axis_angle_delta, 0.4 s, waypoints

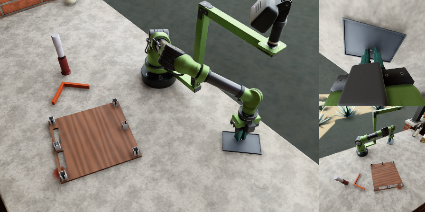R -28 490 15, 0 1 -100, 94 -35 0, 15. Camera 659 857 970, -41 -54 -74, -79 61 0

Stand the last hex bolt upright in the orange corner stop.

position: 0.1 0.1 0.0; rotation: 0.37 -0.11 -0.92 0.1; gripper: 1.2
